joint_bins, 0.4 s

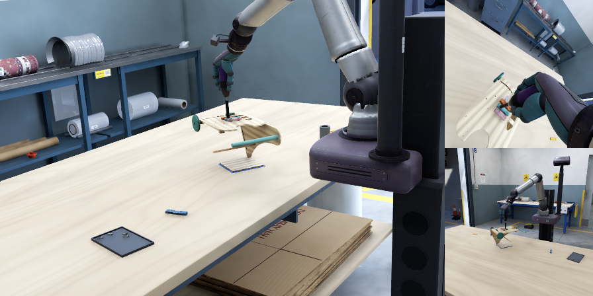R joints 8 27 -10 89 8 27 -7, 628 -152 285, -1 -3 -100, 96 -27 0, 26, tips 15 25 124, 21 66 125, 4 66 125, -12 61 122, -28 62 109. Torso joints 675. Base. Camera -511 1321 622, 60 -75 -28, -79 -60 -6

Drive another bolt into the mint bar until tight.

120 128 120 128 124 128 140 29 128 128 128 128 128 128 128 128 128 128 128 128 128 128 128 128 128 128 128
